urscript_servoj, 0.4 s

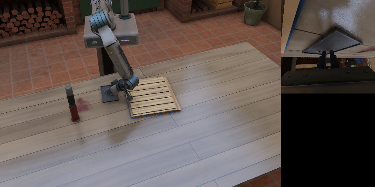R joints 2 75 23 88 -49 79 2, 460 5 24, -51 -57 -64, 75 -66 0, 10. Torso joints 605. Base. Camera 1711 56 1097, -74 8 -66, 12 99 0
servoj([0.0394, 1.3007, 0.4070, 1.5387, -0.8506, 1.3755, 0.0380])
rq_move(232)
set_torso([0.605])
set_base([0.000, 0.000, 0.0000])

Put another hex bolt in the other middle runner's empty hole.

servoj([0.0558, 1.3167, 0.4213, 1.5415, -0.8719, 1.3733, 0.0562])
set_torso([0.606])
set_base([0.000, 0.000, 0.0002])
